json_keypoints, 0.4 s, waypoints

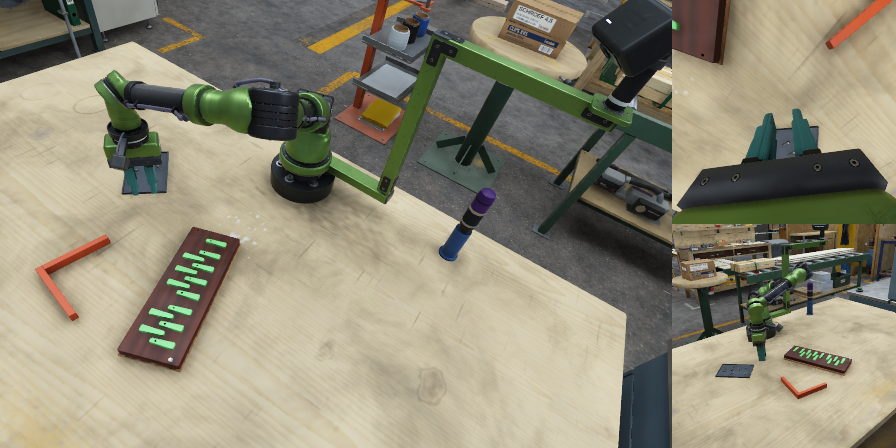R 318 -203 831, 3 4 -100, 78 -62 0, 25. Camera 654 378 1460, -62 -24 -74, -53 83 18
{"arm": {"points": [313.5, -208.4, 950.7, 300.0, -189.1, 830.9, 335.2, -217.2, 830.9]}}

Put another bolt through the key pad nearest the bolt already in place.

{"arm": {"points": [285.6, -251.9, 943.0, 280.1, -230.0, 823.0, 293.8, -272.9, 823.0]}}
